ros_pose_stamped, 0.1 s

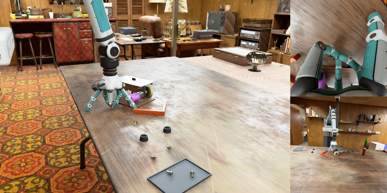R 512 148 6, 0 0 -100, 34 94 0, 4, tips 0 -11 132, 101 -33 139, 5 6 132, -7 10 133, -101 -33 139. Base. Camera 230 -858 437, 38 86 -35, 92 -40 0
pose: {position: {x: 0.5115, y: 0.1484, z: 0.0063}, orientation: {x: 0.175, y: 0.985, z: 0.001, w: 0.001}}
gripper: {position: 0.0044}
thumb: {thumb_x: 0.0000, thumb_y: -0.0108, thumb_z: 0.1317}
index: {index_x: 0.1007, index_y: -0.0327, index_z: 0.1387}
middle: {middle_x: 0.0054, middle_y: 0.0058, middle_z: 0.1317}
ring: {ring_x: -0.0071, ring_y: 0.0095, ring_z: 0.1326}
little: {little_x: -0.1009, little_y: -0.0328, little_z: 0.1387}
base: {forward: 0.0000, left: 0.0000, turn_left: 0.000}

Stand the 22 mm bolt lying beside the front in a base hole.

pose: {position: {x: 0.5110, y: 0.1487, z: 0.0202}, orientation: {x: 0.166, y: 0.986, z: 0.001, w: 0.000}}
gripper: {position: 0.0010}
thumb: {thumb_x: 0.0000, thumb_y: -0.0096, thumb_z: 0.1313}
index: {index_x: 0.1004, index_y: -0.0329, index_z: 0.1392}
middle: {middle_x: 0.0042, middle_y: 0.0060, middle_z: 0.1314}
ring: {ring_x: -0.0054, ring_y: 0.0075, ring_z: 0.1314}
little: {little_x: -0.1000, little_y: -0.0323, little_z: 0.1393}
base: {forward: 0.0000, left: 0.0001, turn_left: 0.000}
